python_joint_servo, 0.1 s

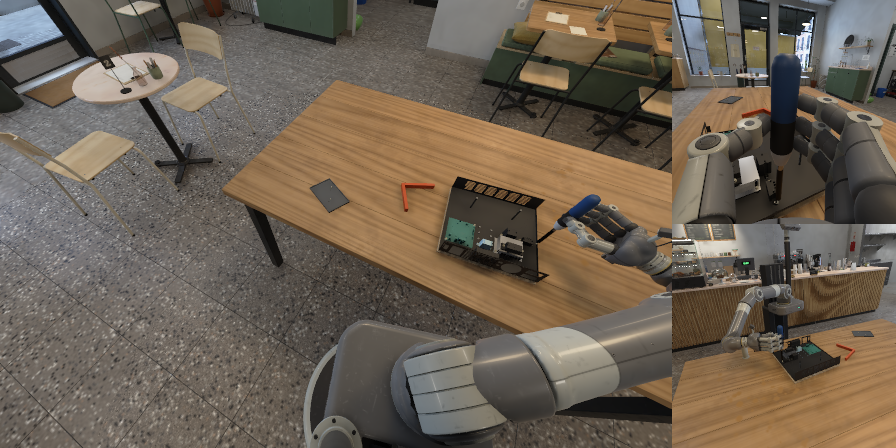R joints 68 76 17 50 11 135 -86, 568 -409 190, 57 82 4, 82 -57 -1, 26, tips 0 -27 175, 30 23 178, 0 22 178, -30 22 178. Torso joints 690. Base. Head 12 56. Camera 10 171 787, 55 12 -83, 21 -98 0
arm.servo_j([1.191, 1.331, 0.288, 0.879, 0.198, 2.361, -1.493])
arm.gripper.move(0.026)
arm.move_thumb(0.000, -0.027, 0.175)
arm.move_index(0.030, 0.023, 0.178)
arm.move_middle(0.000, 0.022, 0.178)
arm.move_ring(-0.030, 0.022, 0.178)
torso.move(0.690)
base.move(0.000, 0.000, 0.000)
head.move(0.209, 0.977)

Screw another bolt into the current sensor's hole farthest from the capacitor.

arm.servo_j([1.190, 1.292, 0.259, 0.938, 0.212, 2.368, -1.525])
arm.gripper.move(0.011)
arm.move_thumb(0.000, -0.004, 0.167)
arm.move_index(0.030, 0.010, 0.173)
arm.move_middle(0.000, 0.009, 0.173)
arm.move_ring(-0.030, 0.010, 0.173)
torso.move(0.683)
